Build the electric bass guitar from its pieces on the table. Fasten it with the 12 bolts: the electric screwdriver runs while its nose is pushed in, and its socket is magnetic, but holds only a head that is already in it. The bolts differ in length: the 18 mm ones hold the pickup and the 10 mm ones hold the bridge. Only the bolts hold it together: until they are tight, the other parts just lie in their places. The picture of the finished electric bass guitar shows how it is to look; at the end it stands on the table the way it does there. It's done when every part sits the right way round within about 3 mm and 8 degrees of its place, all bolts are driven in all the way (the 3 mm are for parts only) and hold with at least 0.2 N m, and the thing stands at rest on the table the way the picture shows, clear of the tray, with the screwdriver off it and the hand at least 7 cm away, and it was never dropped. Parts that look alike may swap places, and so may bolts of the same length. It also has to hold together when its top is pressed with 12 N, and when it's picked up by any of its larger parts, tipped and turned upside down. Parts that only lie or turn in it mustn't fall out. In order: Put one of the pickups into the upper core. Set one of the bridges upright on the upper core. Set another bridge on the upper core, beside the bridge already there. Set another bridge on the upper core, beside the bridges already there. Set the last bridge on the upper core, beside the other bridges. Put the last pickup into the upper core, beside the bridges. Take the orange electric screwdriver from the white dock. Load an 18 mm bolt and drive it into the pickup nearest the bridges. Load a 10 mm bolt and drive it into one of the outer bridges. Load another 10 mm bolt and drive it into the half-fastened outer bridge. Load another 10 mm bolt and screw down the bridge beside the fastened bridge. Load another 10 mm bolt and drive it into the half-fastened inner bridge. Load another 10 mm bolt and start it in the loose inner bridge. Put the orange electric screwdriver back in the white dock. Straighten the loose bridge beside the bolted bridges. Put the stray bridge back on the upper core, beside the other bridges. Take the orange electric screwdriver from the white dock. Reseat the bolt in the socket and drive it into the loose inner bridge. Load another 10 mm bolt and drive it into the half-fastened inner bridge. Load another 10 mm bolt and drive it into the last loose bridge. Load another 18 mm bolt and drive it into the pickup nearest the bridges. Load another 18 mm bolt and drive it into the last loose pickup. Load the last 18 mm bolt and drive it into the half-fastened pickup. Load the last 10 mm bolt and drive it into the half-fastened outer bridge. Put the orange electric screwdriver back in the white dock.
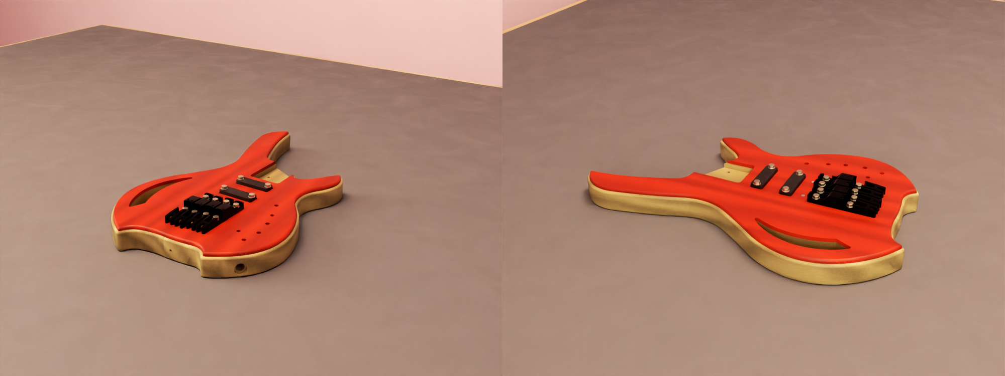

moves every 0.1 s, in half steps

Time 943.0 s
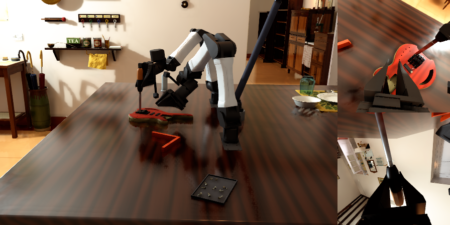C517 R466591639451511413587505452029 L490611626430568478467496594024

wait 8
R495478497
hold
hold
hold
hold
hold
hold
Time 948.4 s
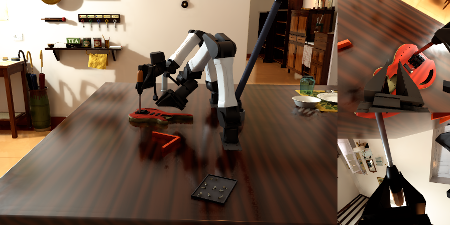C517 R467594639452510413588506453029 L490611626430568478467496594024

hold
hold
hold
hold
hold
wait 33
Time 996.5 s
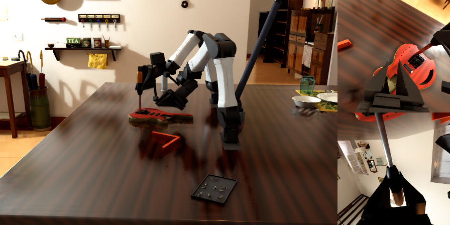C517 R467595639452510413588504452029 L490611626430568478467496594024

hold
hold
hold
hold
hold
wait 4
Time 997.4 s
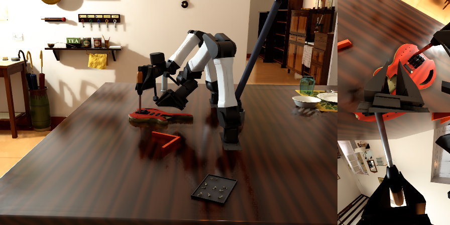C517 R467595639452510413588504452029 L490611626430568478467496594024

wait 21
L500500500500500500488
R498492499499500504500 L503502485504492498500
R497488498 L509506462509478494500
R495478497498498510500 L516510428518458491500
R492466497495498514500 L522514391525438488500
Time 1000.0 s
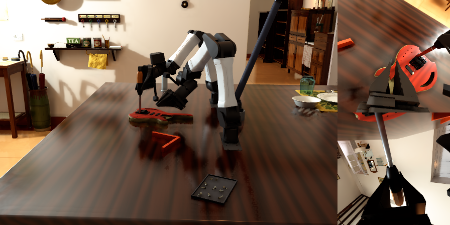C517 R467595639452510413588505452029 L489612622432569475461494592012

R492456494495498518500 L525514366531424487500
R492450494494496520500 L528516351534414487500
R495448494494494520500 L530518348534412487500
R496450495495492518500 L533520347534410490500
R497448493495490518500 L536520350533412491500
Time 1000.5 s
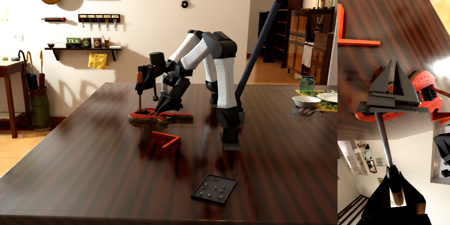C517 R466594639452511413588505452029 L491613597451578461423483561012

R497446493493488517500 L538520354533412494500
R499450494 L539518359532414496500
R498458496 L540518362533414498500
R499464497 L540516365532416500500
R499468497496494512500 L542514366532416503500
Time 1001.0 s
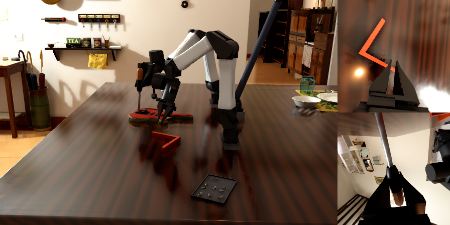C517 R466590639455508411589507456029 L496615568476586455403477508012

R498472499 L542514369530416502500
L544512370529416503500
L547512372529416503500
L549512373530416506500
L551514374529414508500
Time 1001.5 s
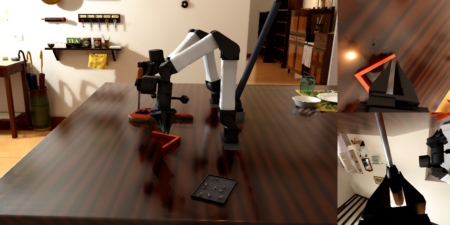C517 R466589639457507410590508457029 L503616540496592461415476453012

L551516377529414508500
L554514379528412509500
L558514382526410511500
L563512385526408511500
L565512389526406511500
